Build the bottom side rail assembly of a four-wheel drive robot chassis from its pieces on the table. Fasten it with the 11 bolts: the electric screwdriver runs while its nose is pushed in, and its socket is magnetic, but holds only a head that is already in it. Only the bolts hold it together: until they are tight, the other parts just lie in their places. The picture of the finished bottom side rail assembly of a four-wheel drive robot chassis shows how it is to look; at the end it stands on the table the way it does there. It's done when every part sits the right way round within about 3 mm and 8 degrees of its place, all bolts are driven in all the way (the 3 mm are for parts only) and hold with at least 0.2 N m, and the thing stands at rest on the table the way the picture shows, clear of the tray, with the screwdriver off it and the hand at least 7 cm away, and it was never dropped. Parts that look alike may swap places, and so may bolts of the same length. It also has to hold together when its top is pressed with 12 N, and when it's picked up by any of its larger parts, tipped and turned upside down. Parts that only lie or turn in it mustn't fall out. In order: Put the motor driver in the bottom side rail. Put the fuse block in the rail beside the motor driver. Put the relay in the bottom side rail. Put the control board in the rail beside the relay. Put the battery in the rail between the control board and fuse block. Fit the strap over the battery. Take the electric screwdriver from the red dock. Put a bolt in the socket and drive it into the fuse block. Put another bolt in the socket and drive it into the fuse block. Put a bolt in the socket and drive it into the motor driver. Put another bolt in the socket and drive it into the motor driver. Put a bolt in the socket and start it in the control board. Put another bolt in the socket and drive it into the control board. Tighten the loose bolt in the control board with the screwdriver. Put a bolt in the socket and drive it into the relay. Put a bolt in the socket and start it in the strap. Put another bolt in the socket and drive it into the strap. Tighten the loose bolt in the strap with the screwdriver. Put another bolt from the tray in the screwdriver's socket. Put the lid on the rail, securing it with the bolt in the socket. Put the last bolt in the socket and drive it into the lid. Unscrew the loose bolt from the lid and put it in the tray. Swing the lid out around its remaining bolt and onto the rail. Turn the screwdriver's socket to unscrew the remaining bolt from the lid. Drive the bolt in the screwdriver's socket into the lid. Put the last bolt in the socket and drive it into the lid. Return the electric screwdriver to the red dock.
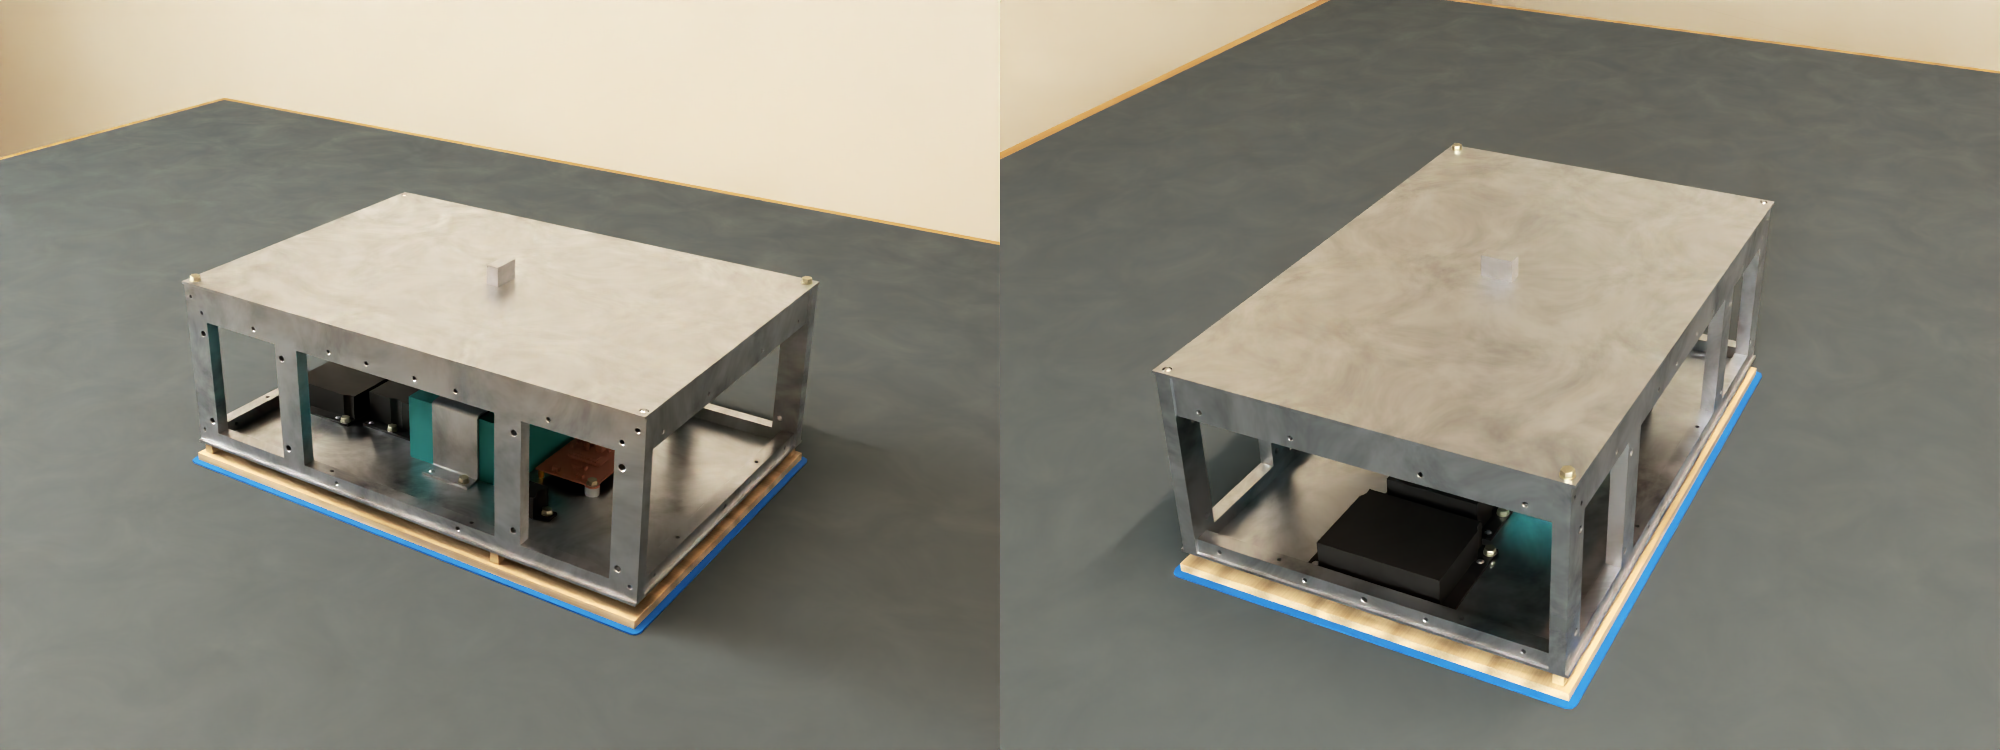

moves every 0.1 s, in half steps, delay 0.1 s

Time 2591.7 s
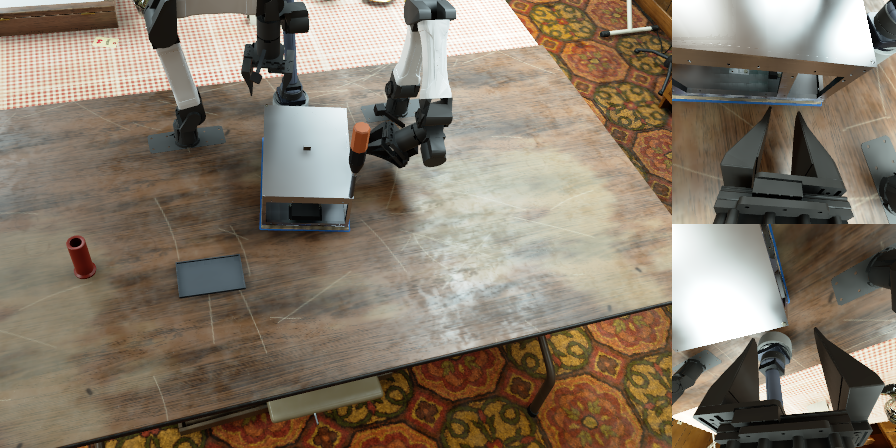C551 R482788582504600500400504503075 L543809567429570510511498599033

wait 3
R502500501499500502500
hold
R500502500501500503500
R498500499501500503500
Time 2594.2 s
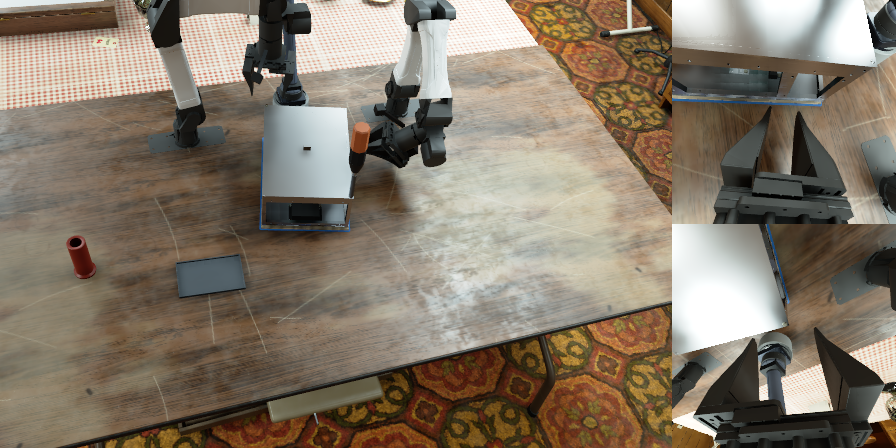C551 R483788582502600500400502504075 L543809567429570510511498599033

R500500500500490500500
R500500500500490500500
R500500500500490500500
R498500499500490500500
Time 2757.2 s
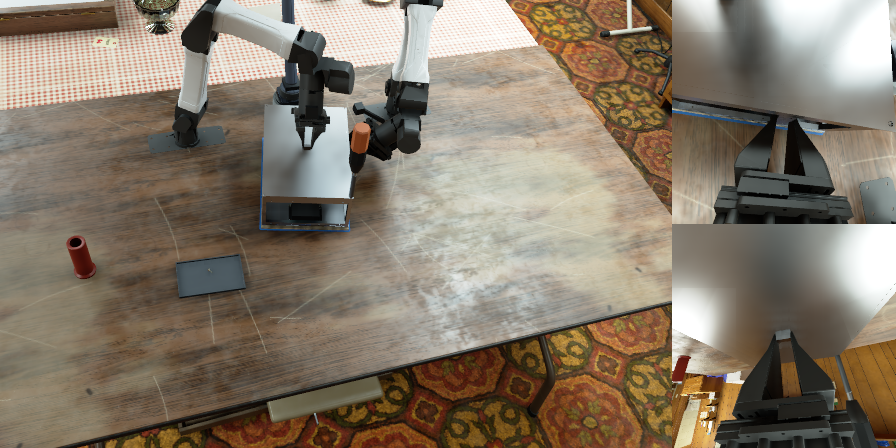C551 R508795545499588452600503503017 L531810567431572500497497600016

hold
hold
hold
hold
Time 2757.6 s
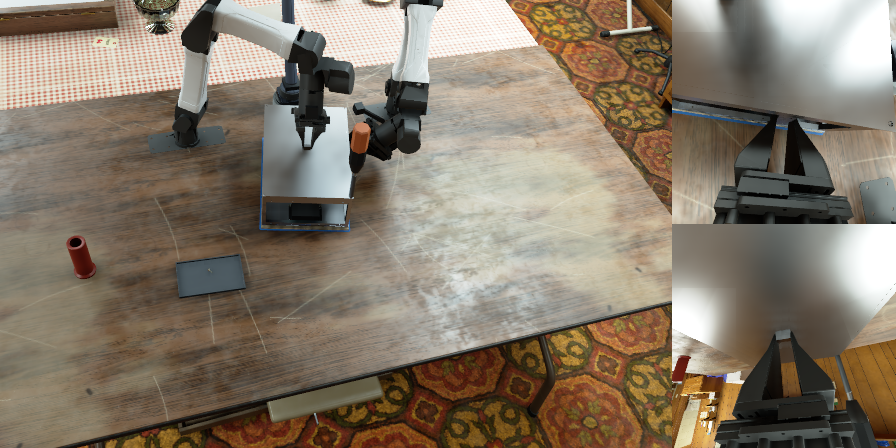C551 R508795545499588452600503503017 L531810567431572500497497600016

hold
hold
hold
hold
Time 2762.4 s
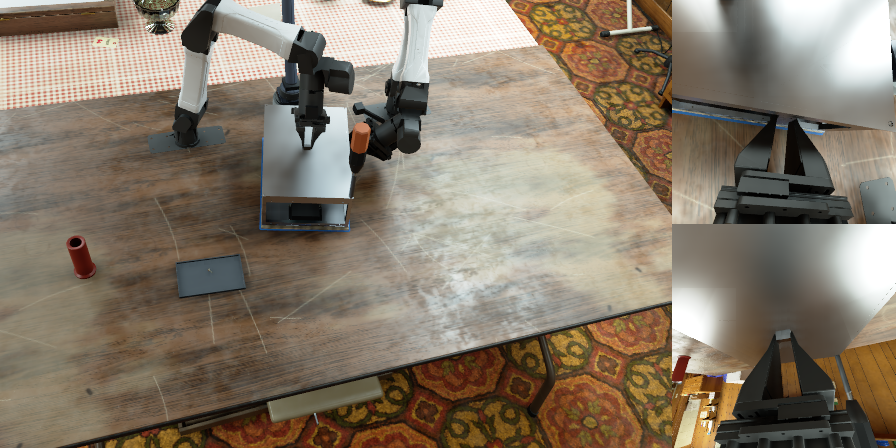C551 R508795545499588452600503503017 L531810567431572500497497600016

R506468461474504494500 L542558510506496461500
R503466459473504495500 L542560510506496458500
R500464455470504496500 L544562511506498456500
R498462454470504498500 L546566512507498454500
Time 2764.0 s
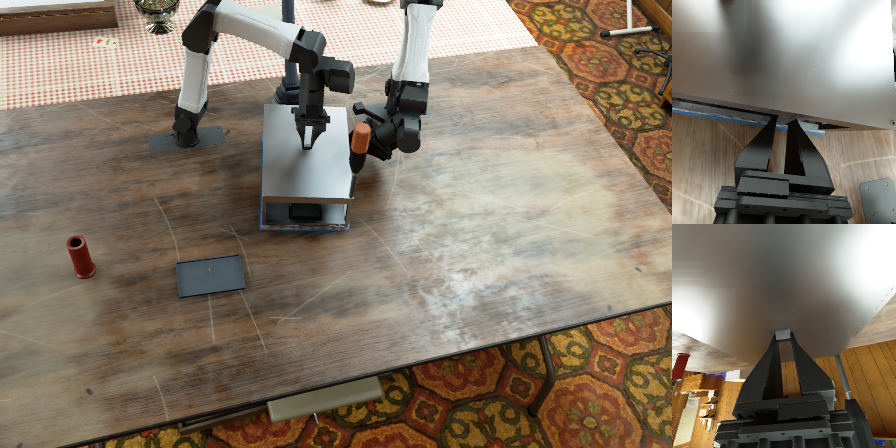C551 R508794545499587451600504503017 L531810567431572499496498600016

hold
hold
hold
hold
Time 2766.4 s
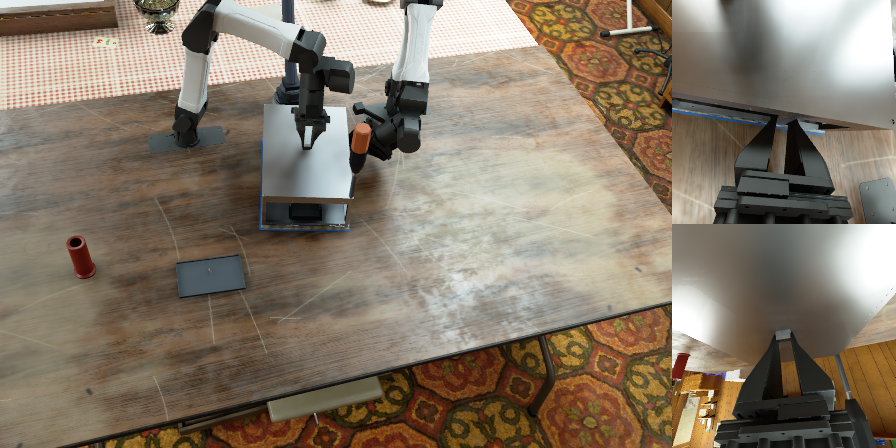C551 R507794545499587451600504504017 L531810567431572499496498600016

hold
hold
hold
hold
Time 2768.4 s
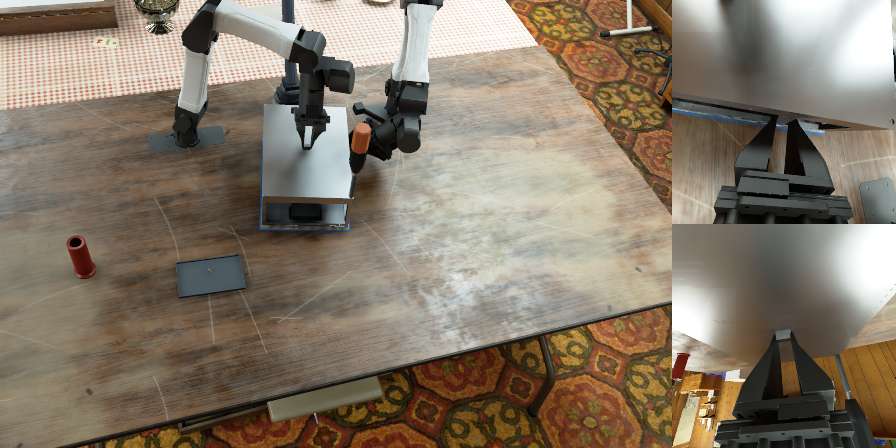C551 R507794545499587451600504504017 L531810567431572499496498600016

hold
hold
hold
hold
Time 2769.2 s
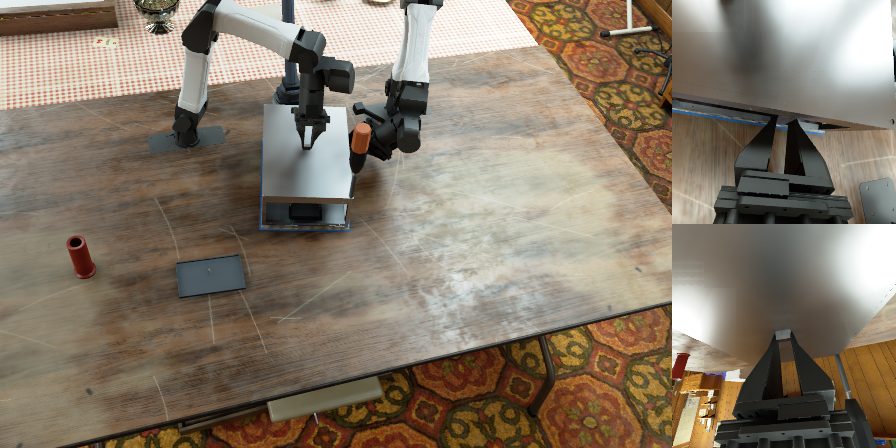C551 R507794545499587451600504504017 L531810567431572499496498600016

hold
R492458449467506499500 L552572513
R489456447466506501500 L554574514508498448500
R483454444463506502500 L555576516
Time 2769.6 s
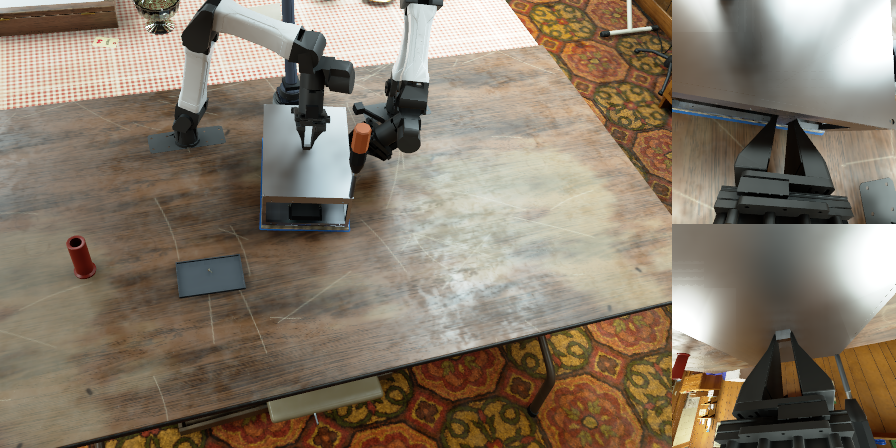C551 R507794545499587451600504504017 L531810567431572499496498600016

R482452442462506503500 L557578515509496446500
R479452440460506504500 L558580518510498445500
R477450439459506506500 L561580517511496443500
R475450438458506508500 L564582519
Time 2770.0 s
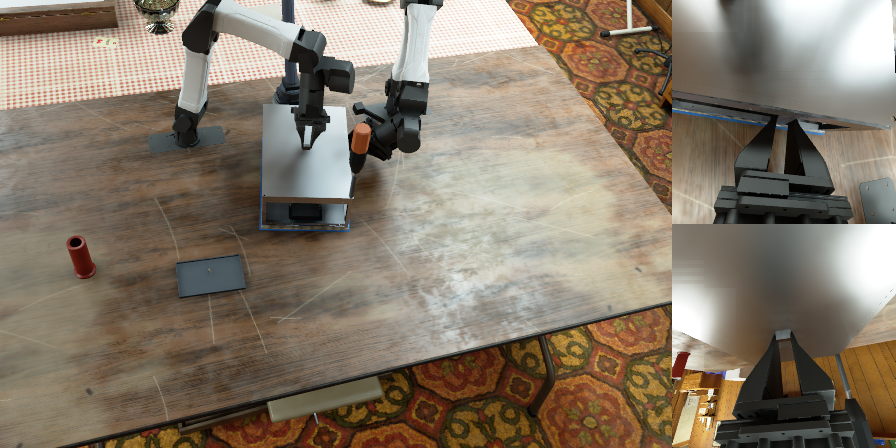C551 R507794545498587451600504504017 L531810567431572499496498600016

R472448436456506507500 L566584520510496440500
R472448436456506507500 L564582519511498438500
R472448436
hold
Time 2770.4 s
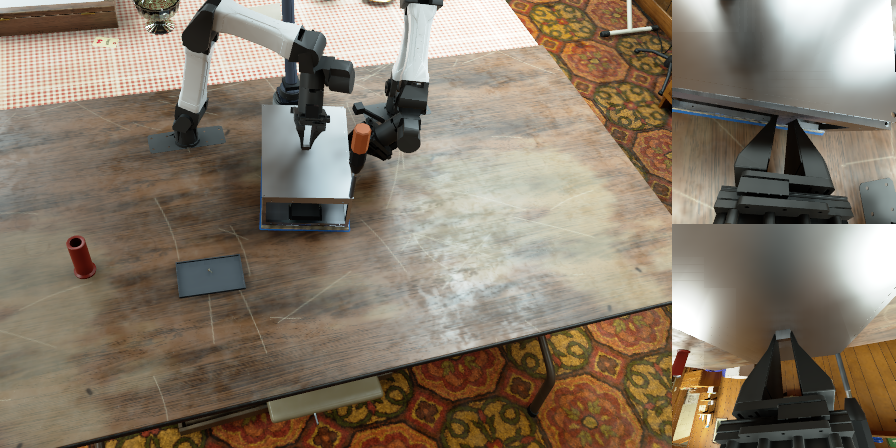C551 R507794545497586450600505504017 L531810567431573499496498600016

R473448437
hold
hold
hold
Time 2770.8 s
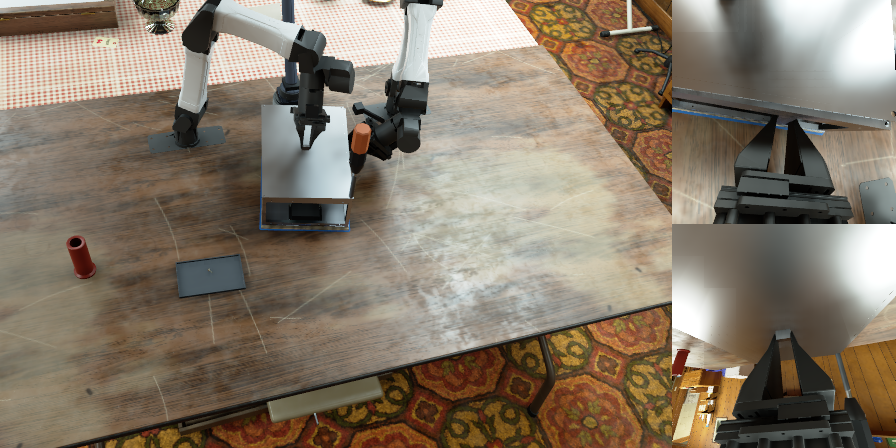C551 R507794545497586450600505504017 L531810567431573499496497600016

hold
hold
hold
hold
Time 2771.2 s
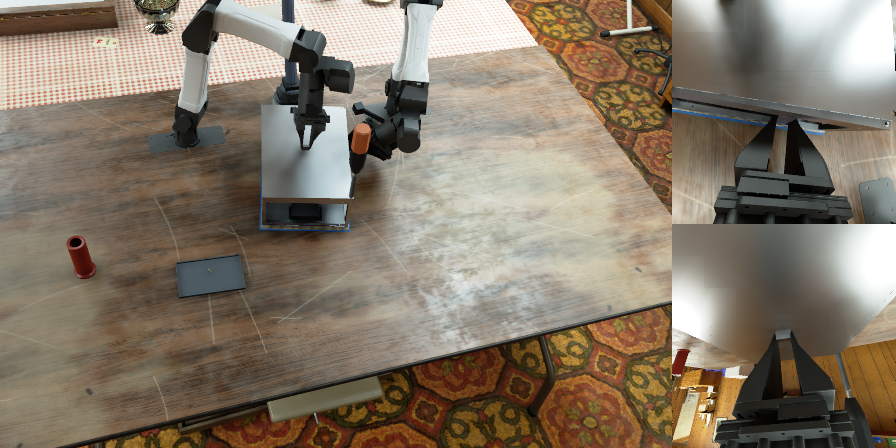C551 R507794544497586450600506504017 L531810567431573499496497600016

hold
hold
hold
hold
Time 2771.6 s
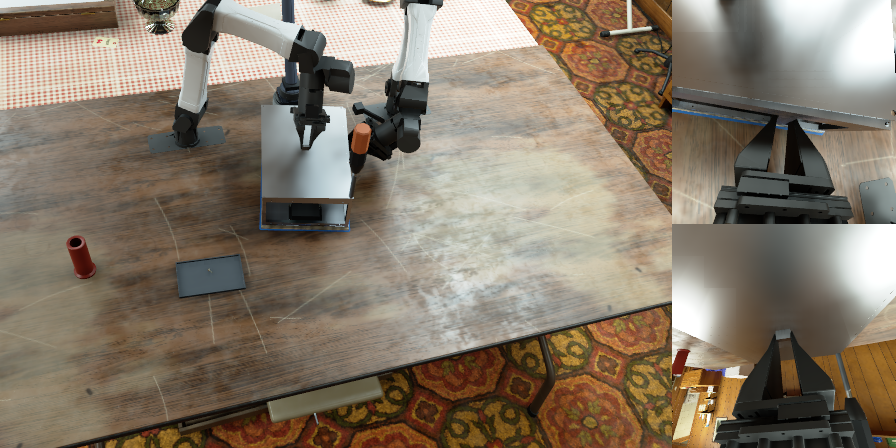C551 R507794544497586450600506504017 L531810567431573499496497600016

hold
hold
hold
hold
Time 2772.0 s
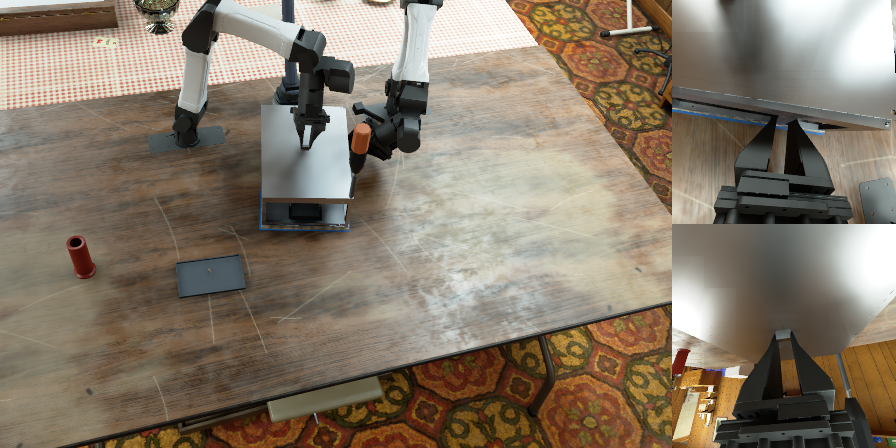C551 R507794544497586450600506504017 L531810567431573499496497600016

hold
hold
hold
hold
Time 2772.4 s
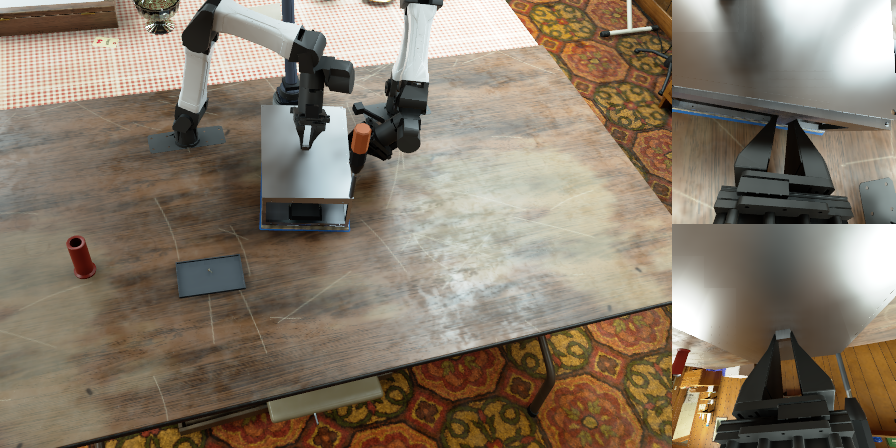C551 R507794544497586450600506504017 L531810567431573499496497600016

hold
hold
hold
hold
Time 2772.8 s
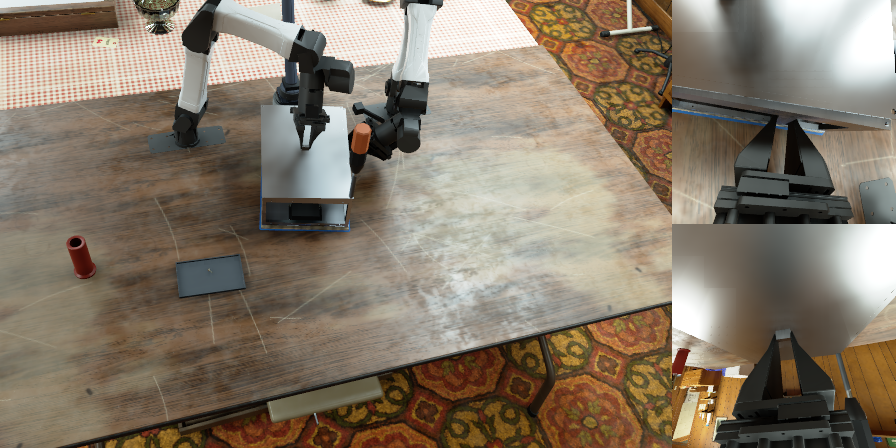C551 R507794544497586449600506504017 L531810567431573499496497600016

hold
hold
hold
hold
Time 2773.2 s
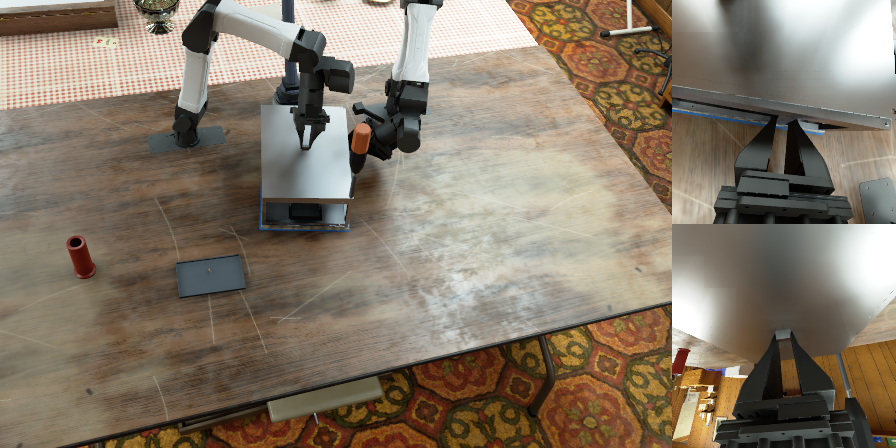C551 R507794544497586449600506504017 L531810567431573499496497600016

hold
hold
hold
hold
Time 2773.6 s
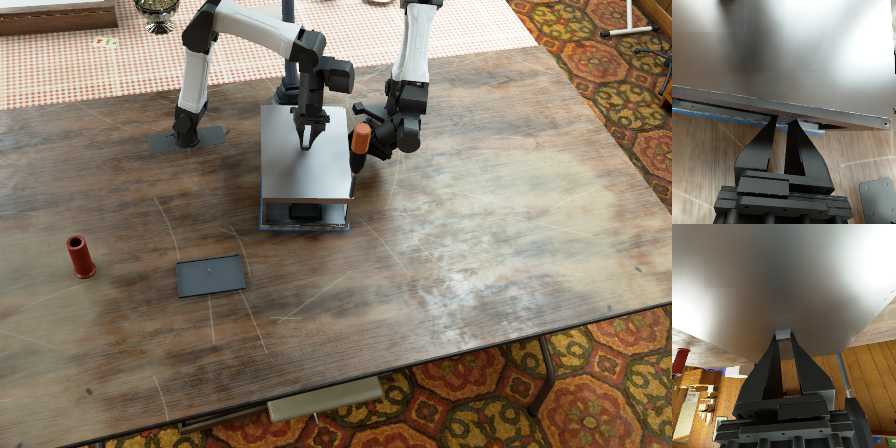C551 R507794544497586449600506504017 L531810567431573499496497600016

hold
hold
hold
R475448438459508506500
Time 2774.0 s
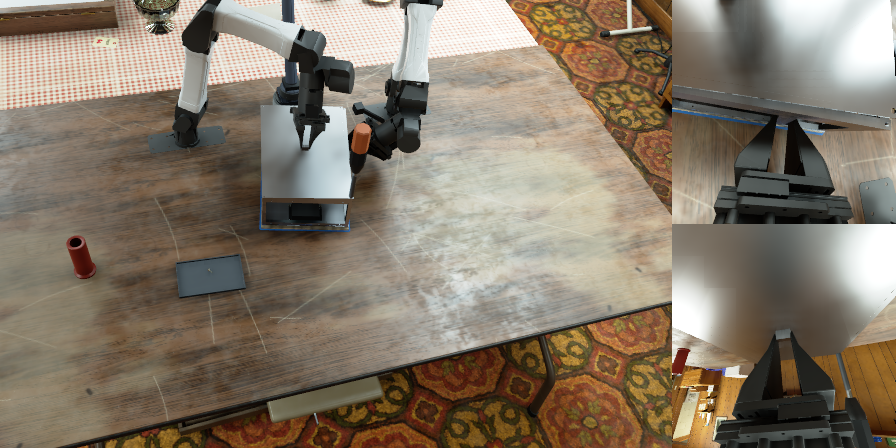C551 R506794544497586449600506504017 L531810567431573499496497600016

hold
hold
hold
hold
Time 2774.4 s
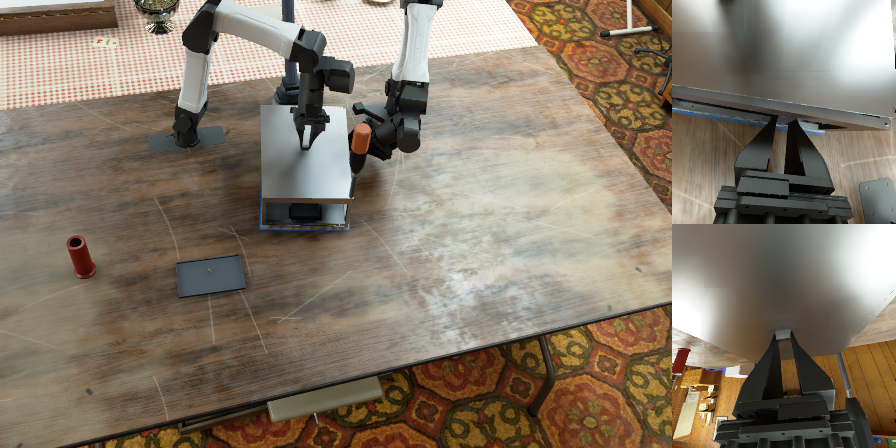C551 R506794544497586449600506504017 L531810567431573499496497600016

hold
hold
hold
hold
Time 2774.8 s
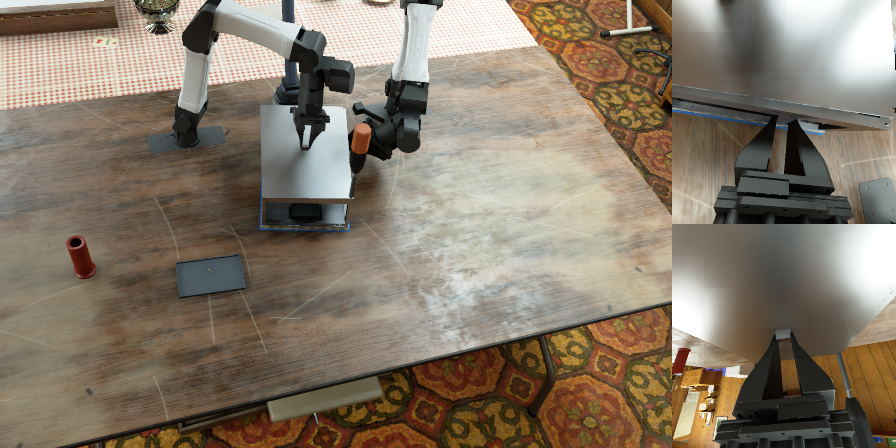C551 R506794544497586449600506504017 L531810567431573499496497600016

hold
hold
hold
hold
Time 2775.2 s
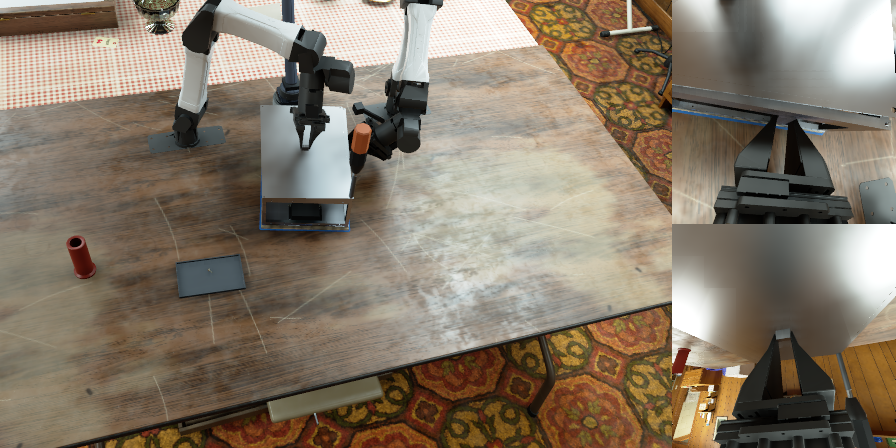C551 R506794544497586449600506504017 L531810567431573499496497600016

hold
hold
hold
hold
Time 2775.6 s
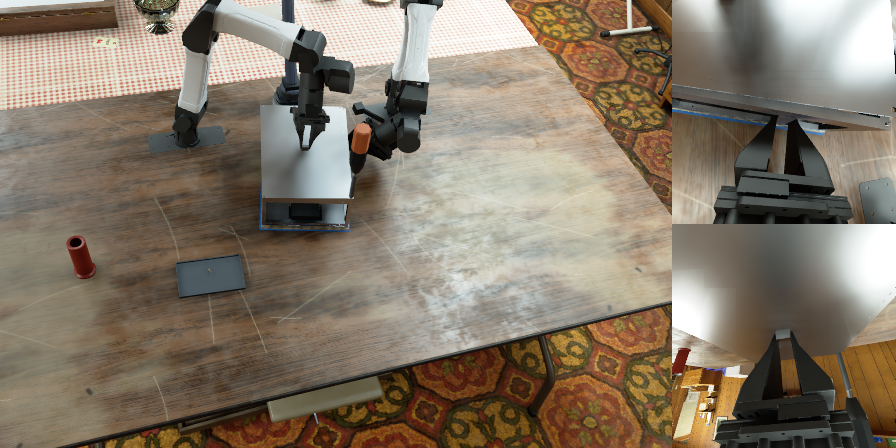C551 R506794544497586449600506504017 L531810567431573499496497600016

hold
hold
hold
hold
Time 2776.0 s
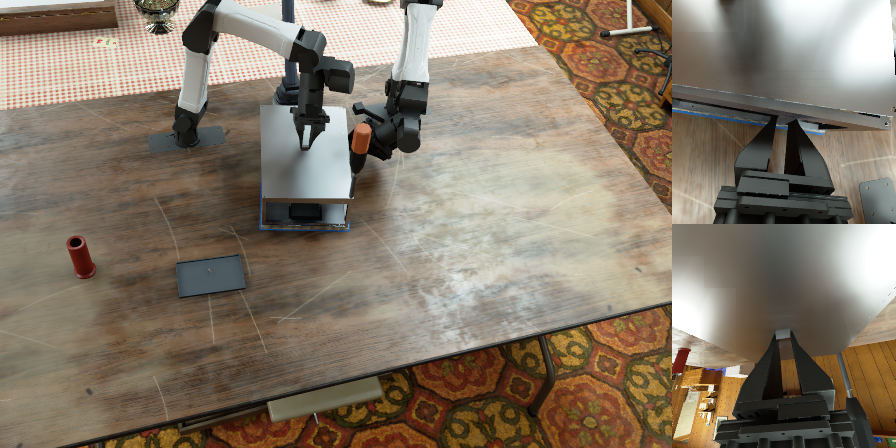C551 R506794544497586449600506504017 L531810567431573499496497600016

hold
hold
hold
hold
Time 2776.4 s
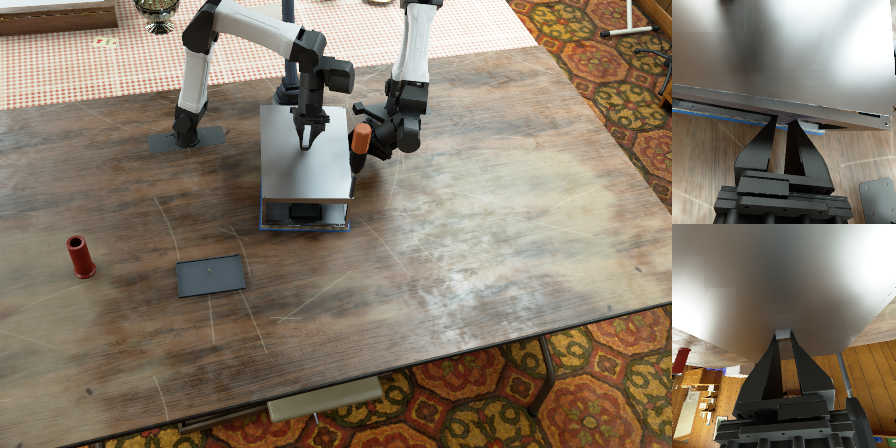C551 R506794544497586449600506504017 L531810567431573499496497600016

hold
hold
hold
hold
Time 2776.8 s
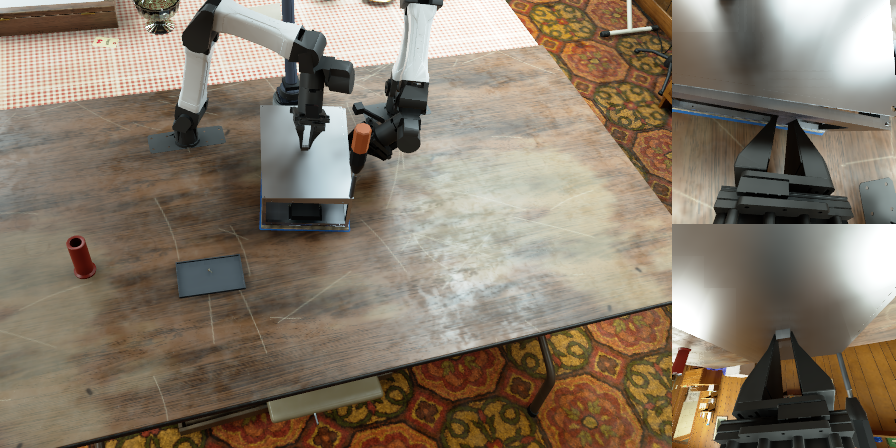C551 R506794544497586449600506504017 L531810567431573499496497600016

hold
hold
hold
hold
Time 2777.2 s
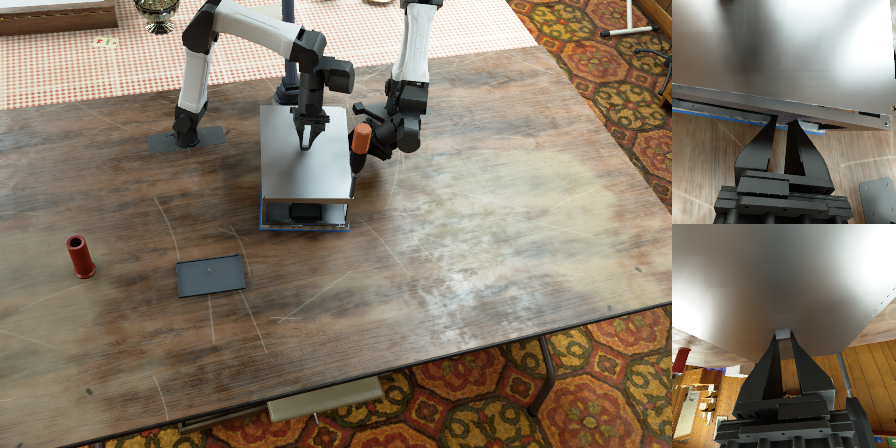C551 R506794544497586449600506504017 L531810567431573499496497600016

hold
hold
hold
hold
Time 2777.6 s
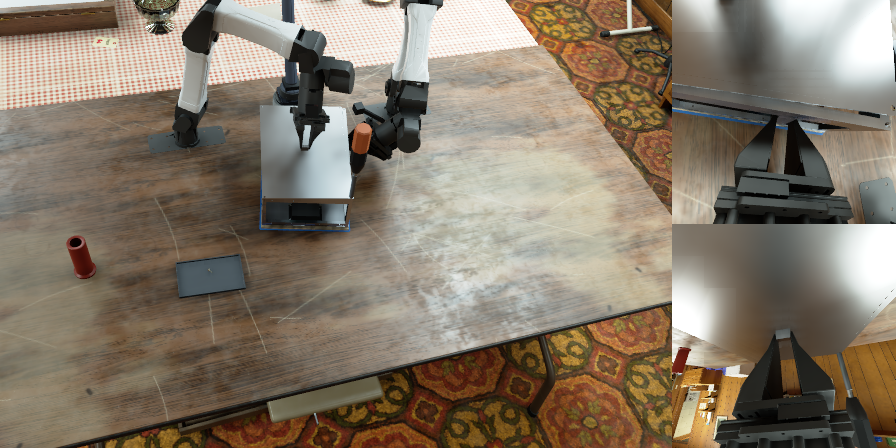C551 R506794544497586449600506504017 L531810567431573499496497600016

hold
hold
L566586520
hold
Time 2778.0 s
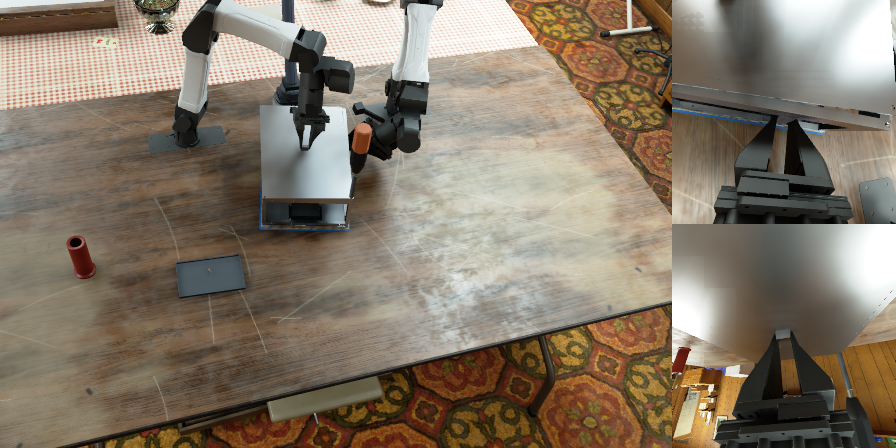C551 R506794544497586449600506504017 L531810567431573499496497600016

hold
hold
hold
hold
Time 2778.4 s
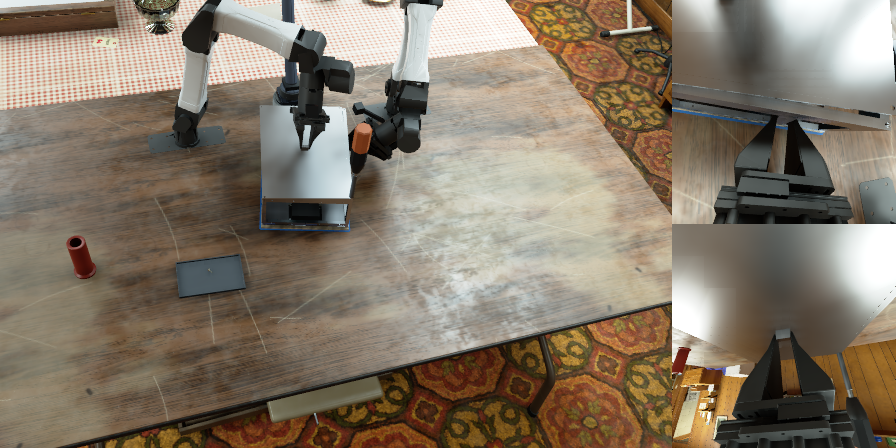C551 R506794544497586449600506504017 L531810567431573499496497600016

hold
hold
hold
hold
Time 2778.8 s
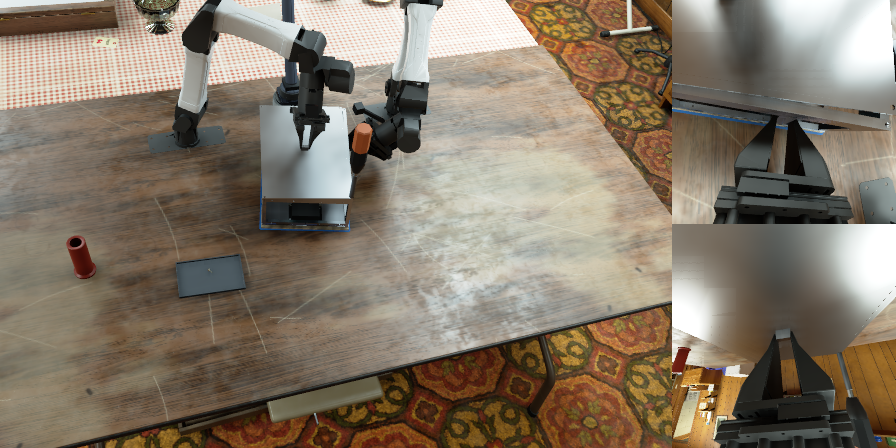C551 R506794544497586449600506504017 L531810567431573499496497600016

hold
hold
hold
hold
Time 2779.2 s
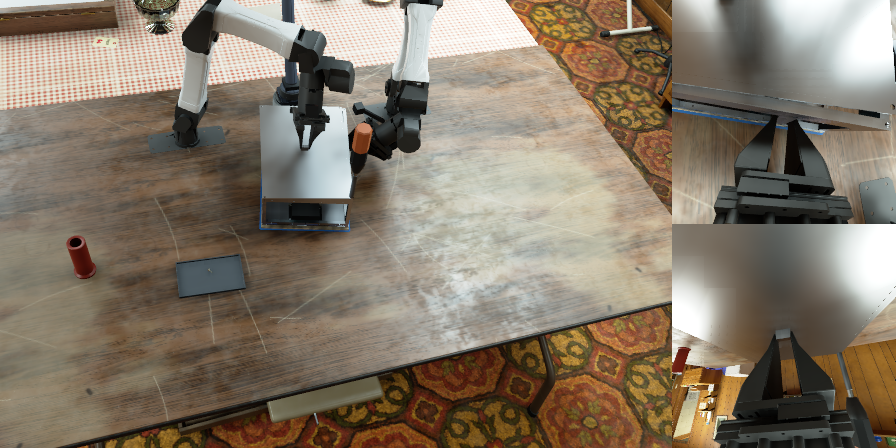C551 R506794544497586449600506504017 L531810567431573499496497600016

hold
hold
hold
hold
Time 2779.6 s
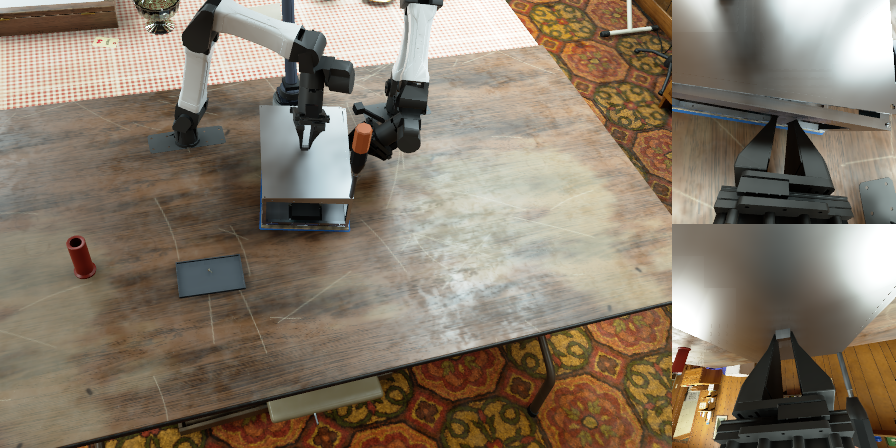C551 R506794544497586449600507504017 L531810567431573499496497600016

hold
hold
hold
hold
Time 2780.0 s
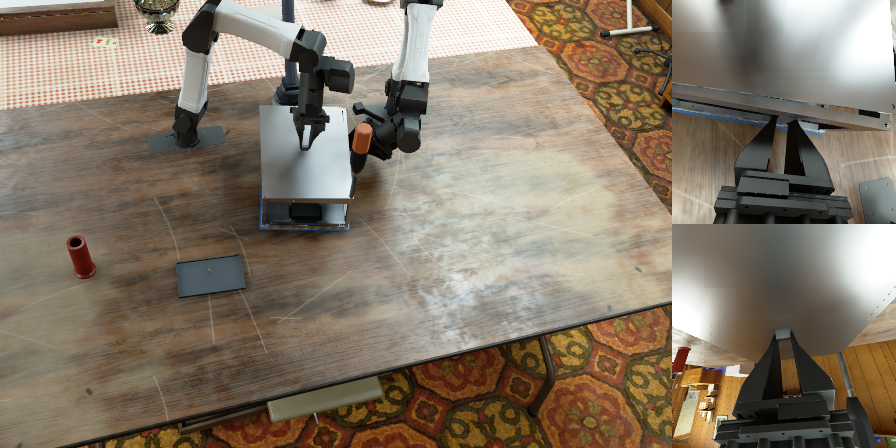C551 R506794544497586449600507504017 L531810567431573499496497600016

hold
hold
hold
hold
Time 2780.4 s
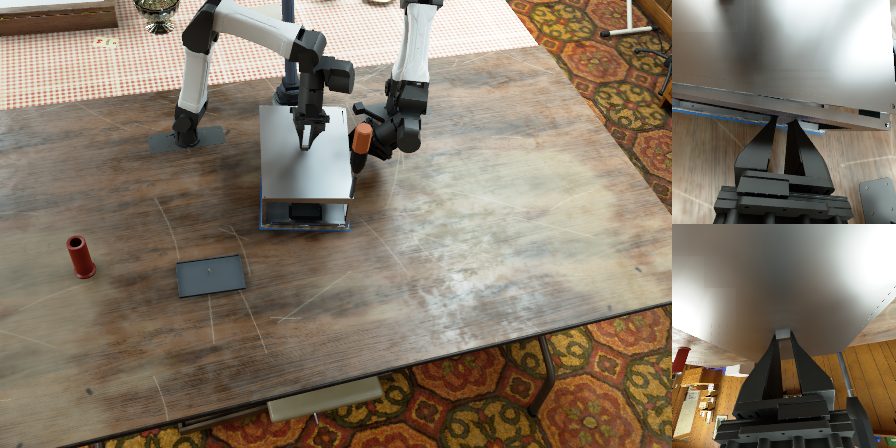C551 R506794544497586449600507504017 L531810567431573499496497600016

hold
R475450438460504504500 L566584520510498440500
R473452433460502504500 L564582519509498442500
R473454430461500503500 L563580518511498443500
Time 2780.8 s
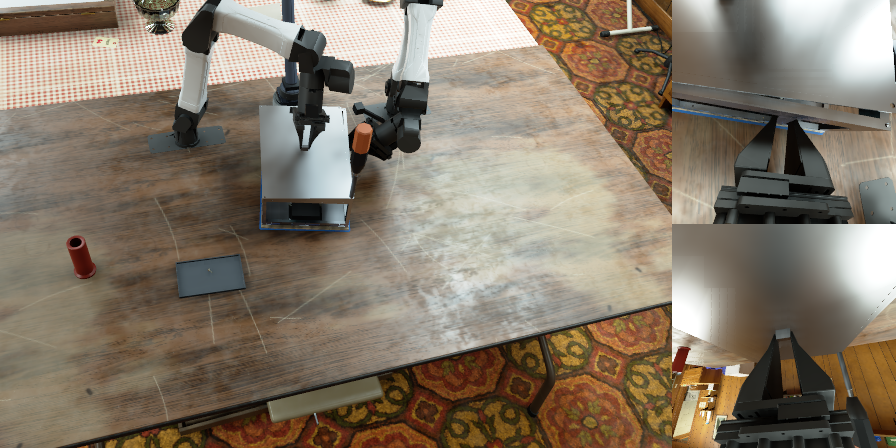C551 R506794544497586449600507505017 L531810567431573499496497600016

R474456431462500503500 L558576518509498446500
R475458434464500504500 L554572518510498449500
R474462436464500504500 L550570516509498451500
R473464437466500505500 L546564514509498455500
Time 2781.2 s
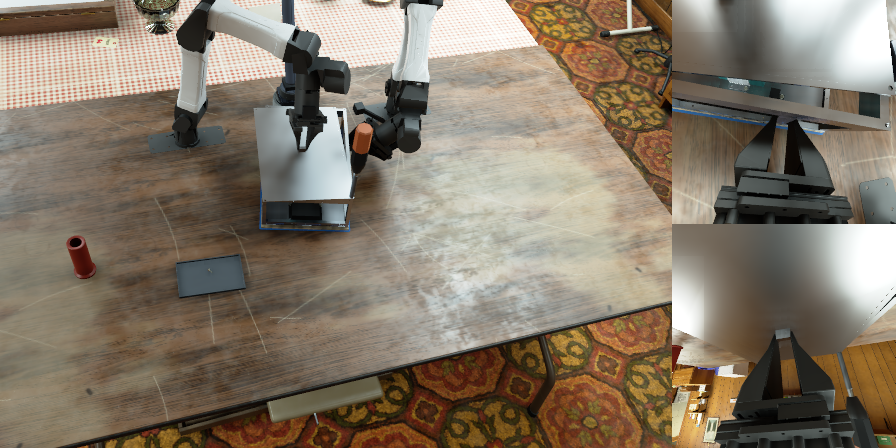C551 R504794542500586449599506510017 L531810567431573499496497600016

R472466439467500503500 L545560514507498459500
R474468440469498504500 L542558514508498462500
R473468442469498504500 L538554514507500463500
R473470442471498503500 L535550515508500466500
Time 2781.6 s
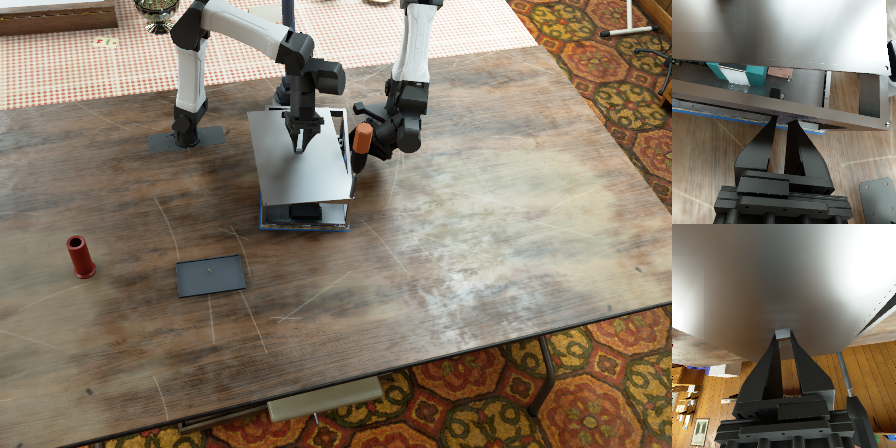C551 R502794540503586449598506516017 L531810567431573499496497600016

R473472442471500503500 L533548514507500468500
R475472443473500504500 L531546514
R479472444474500503500 L530544515
R480470443472500502500 L530544515508500471500
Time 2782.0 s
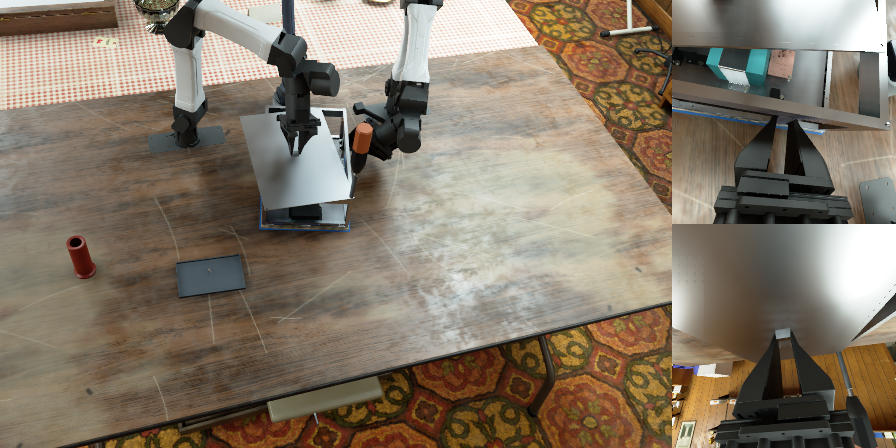C551 R500794538507586449597506523017 L531810567431573499496497600016

R481468439470498503500
R482466437470500501500
R485466436470500501500
R488466436470500498500
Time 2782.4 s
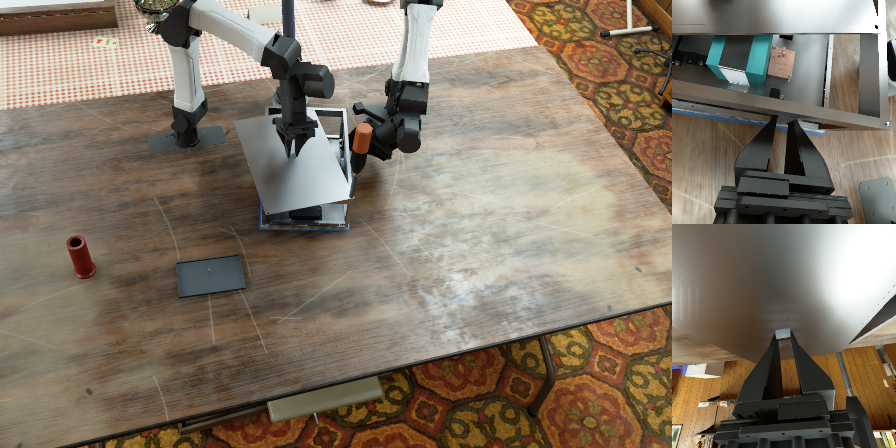C551 R499794536511586450595505529017 L531810567431573499496497600016

R490464435470500498500 L529544517
R493464434470502498500
R496464437
R498464441469508495500
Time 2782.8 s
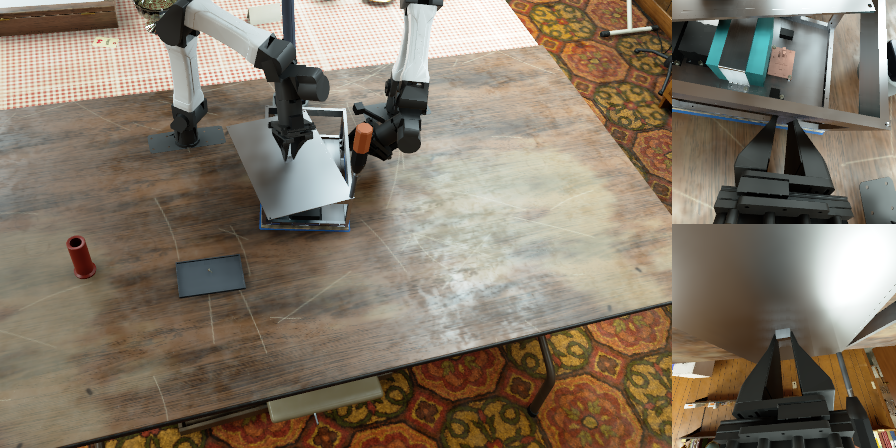C551 R497794533513586451593506536017 L531810567431573499496497600016

hold
hold
hold
hold
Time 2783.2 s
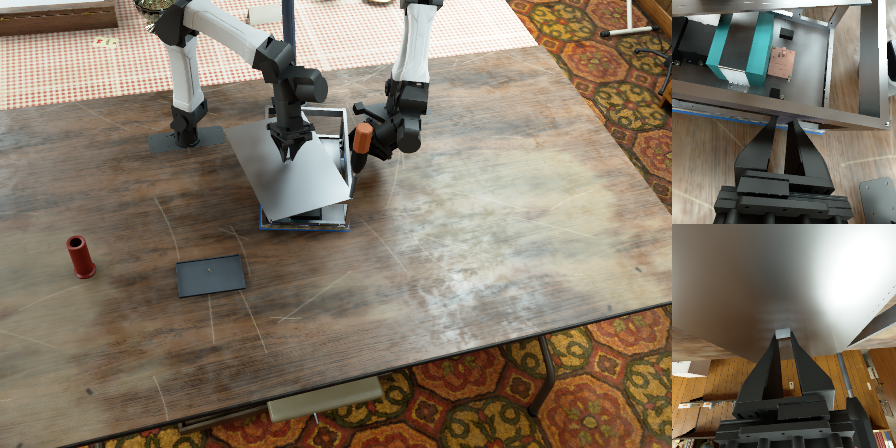C551 R496794532514586452592506538017 L531810567431573499496497600016

hold
hold
hold
hold
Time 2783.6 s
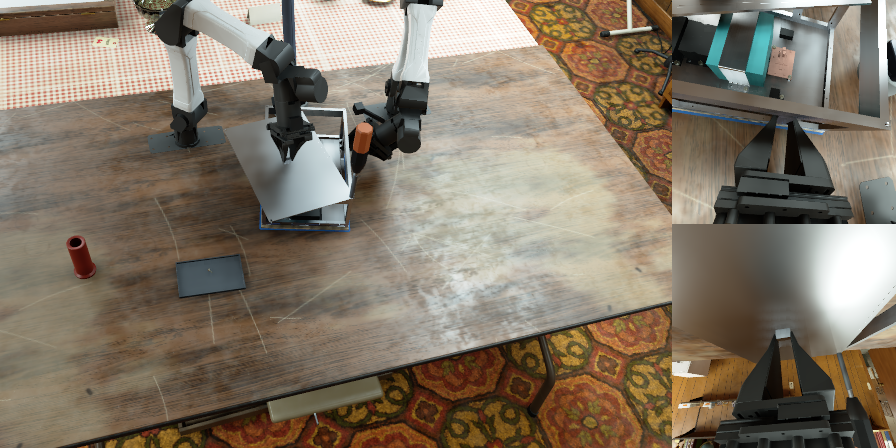C551 R496794532514586452592506538017 L531810567431573499496497600016

hold
hold
hold
hold
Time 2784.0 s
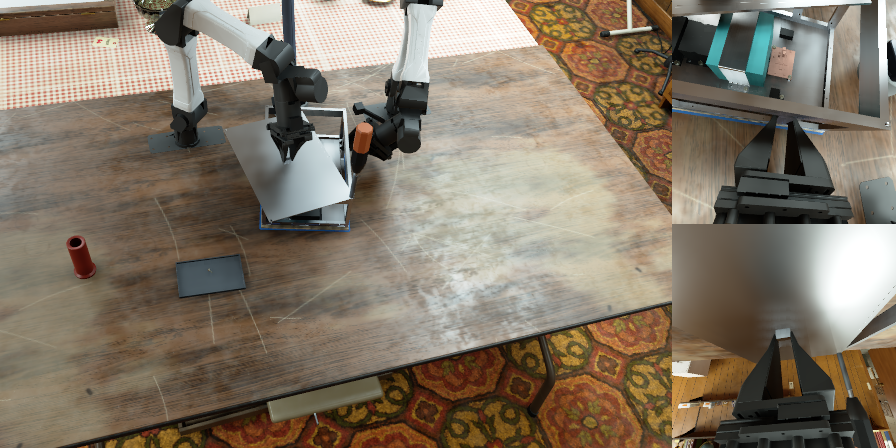C551 R496794532514586452592506538017 L531810567431573499496497600016

hold
hold
hold
hold
